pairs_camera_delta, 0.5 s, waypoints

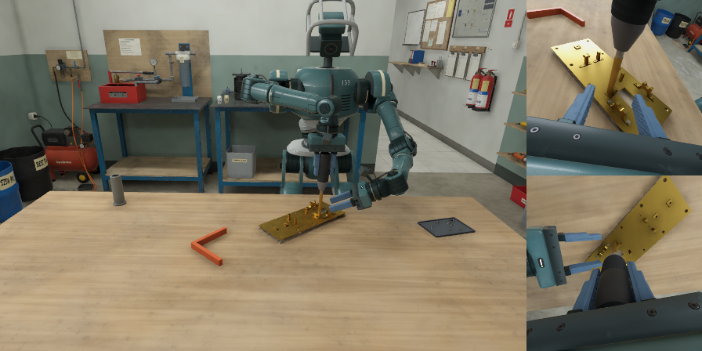R 194 -14 1124, -2 92 38, -100 0 -6, 37. L 235 96 1167, -88 34 33, 21 -36 91, 56. Base. Camera 1347, 0 -93 -37

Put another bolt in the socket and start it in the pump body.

R: position x=+1 y=+0 z=-1 rotation rx=-0.5 ry=+0.0 rz=+0.0 grip=-10 | L: position x=+0 y=+0 z=+0 | base forward=+0 left=+0 turn_left=+0.0
